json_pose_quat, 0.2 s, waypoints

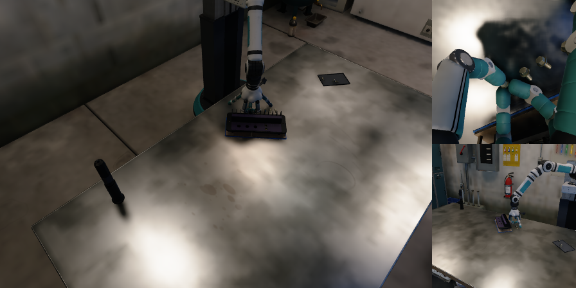R 503 -448 2, -2 3 -100, 63 -78 -4, 9, tips 0 -11 132, 101 -33 139, 8 10 132, -8 10 132, -104 -34 137. Base. Camera 1110 -1314 973, -45 46 -76, 72 69 -1
{"arm": {"position": [0.503, -0.448, 0.002], "rotation": [0.019, -0.942, -0.334, 0.004], "gripper": 0.009, "thumb": [0.000, -0.011, 0.132], "index": [0.101, -0.033, 0.139], "middle": [0.008, 0.010, 0.132], "ring": [-0.008, 0.010, 0.132], "little": [-0.104, -0.034, 0.137]}, "base": [0.000, 0.000, 0.000]}

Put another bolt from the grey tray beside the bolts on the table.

{"arm": {"position": [0.503, -0.447, 0.000], "rotation": [0.017, -0.942, -0.334, 0.007], "gripper": 0.016, "thumb": [0.000, -0.017, 0.133], "index": [0.104, -0.034, 0.136], "middle": [0.010, 0.014, 0.133], "ring": [-0.010, 0.014, 0.133], "little": [-0.112, -0.037, 0.130]}}
